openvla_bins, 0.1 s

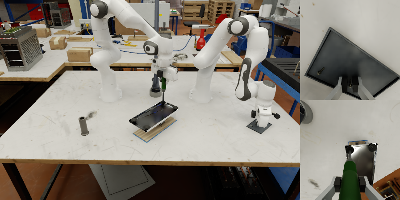R 89 -119 1278, 0 86 51, 67 38 -64, 31. L 702 149 1306, 4 87 49, -27 48 -83, 9. Camera 805, 0 -86 -51

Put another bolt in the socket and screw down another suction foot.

128 128 128 128 128 128 65 128 128 128 128 128 128 0
